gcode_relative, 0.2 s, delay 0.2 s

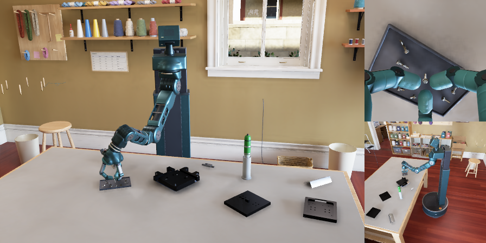R 571 -270 781, 0 0 -100, -24 97 0, 14, tips 0 -16 135, 13 8 135, -13 8 135. Base. Camera 2075 70 1548, -95 0 -30, 1 100 -3

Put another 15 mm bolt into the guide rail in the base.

G91 G1 X0.3 Y0.1 Z-0.5 A0.0 B0.0 C0.0 S10.0
M100 (thumb) 0.0 1.1 0.1
M100 (index) -0.9 -0.5 0.0
M100 (middle) 1.1 -0.8 0.3
